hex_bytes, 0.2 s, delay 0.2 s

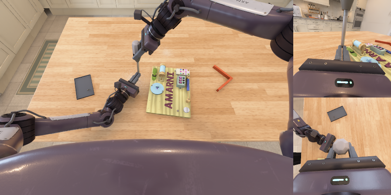R -48 427 444, -60 80 0, 0 0 100, 34. L -47 571 437, 51 0 86, 86 0 -51, 3. Base. Head 0 62. Camera 647, 0 89 47, 100 0 0

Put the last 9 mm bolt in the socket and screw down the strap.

8228047CF800800800FFF800800800800800800F36800800800800800
